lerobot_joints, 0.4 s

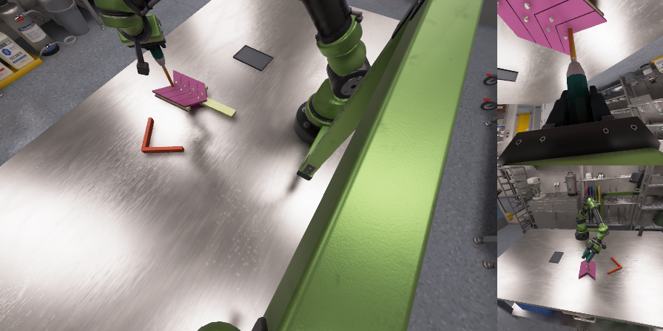R joints -34 36 -8 81 -65 67 79, 543 126 938, 50 -50 -71, 71 71 0, 37. Camera 11 450 1282, 21 -34 -92, -85 -52 0
{"j1.pos": -33.7, "j2.pos": 36.3, "j3.pos": -8.1, "j4.pos": 81.3, "j5.pos": -64.8, "j6.pos": 67.1, "j7.pos": 78.7, "grip.pos": 39}

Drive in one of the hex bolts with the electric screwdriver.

{"j1.pos": -33.8, "j2.pos": 36.7, "j3.pos": -8.1, "j4.pos": 81.7, "j5.pos": -64.9, "j6.pos": 66.5, "j7.pos": 79.8, "grip.pos": 2}
